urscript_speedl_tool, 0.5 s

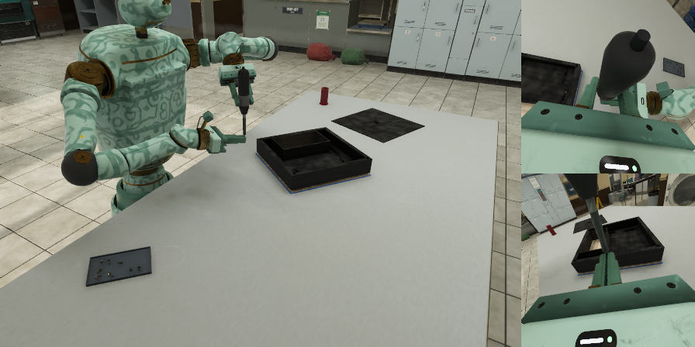R -63 496 1089, 88 19 43, 43 1 -90, 2. L -52 368 1091, 25 67 -69, -94 -1 -35, 35. Base. Camera 1407, 0 50 87, 100 0 0

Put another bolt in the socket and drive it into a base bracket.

speedl(in_tool([0.000, 0.000, 0.000, 0.00, 0.00, 0.00]), a=5) # right
rq_move(255) # right
speedl(in_tool([0.001, 0.001, 0.000, -0.55, 0.01, 0.49]), a=5) # left
rq_move(255) # left
set_base([0.000, 0.000, 0.000])
